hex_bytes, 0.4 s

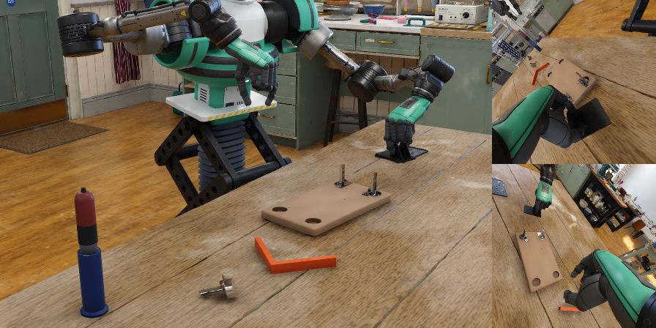R 22 307 1393, 1 100 1, 100 -1 -9, 15, tips 15 26 124, 15 69 126, 6 43 74, -10 40 66, -22 39 59. L 384 489 1625, 1 100 0, 86 -1 51, 16, tips 15 -25 124, 15 -66 126, 7 -45 62, -10 -43 56, -22 -42 51. Base. Camera 594, 0 31 95, 100 1 0

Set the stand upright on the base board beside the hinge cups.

800800800800800800D6A80080080080080080080080080080080080080080080080680A79A800800800FEC800800800800800800800800800800800800800800800800800800
